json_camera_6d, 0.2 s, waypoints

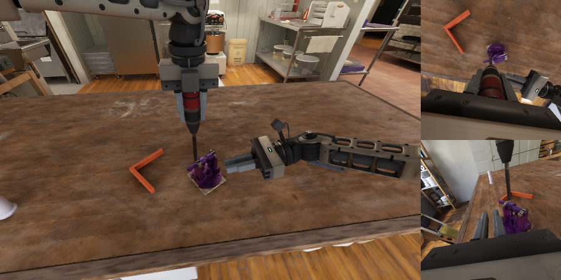R 52 68 448, -97 24 5, -12 -65 75, 12. L -42 -60 402, -1 76 65, 99 -8 10, 37. Base. Camera 470, 0 -76 -65
{"right": {"position": [0.052, 0.068, 0.448], "rotation": [-0.219, -0.724, -0.654, -0.121, -0.645, 0.754], "gripper": 0.012}, "left": {"position": [-0.042, -0.060, 0.402], "rotation": [-0.126, -0.648, 0.751, 0.992, -0.077, 0.100], "gripper": 0.037}, "base": [0.000, 0.000, 0.000]}

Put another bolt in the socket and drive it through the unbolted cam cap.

{"right": {"position": [0.052, 0.068, 0.448], "rotation": [-0.219, -0.724, -0.654, -0.121, -0.645, 0.754], "gripper": 0.012}, "left": {"position": [-0.043, -0.059, 0.403], "rotation": [-0.126, -0.649, 0.751, 0.992, -0.078, 0.099], "gripper": 0.000}, "base": [0.000, 0.000, 0.000]}
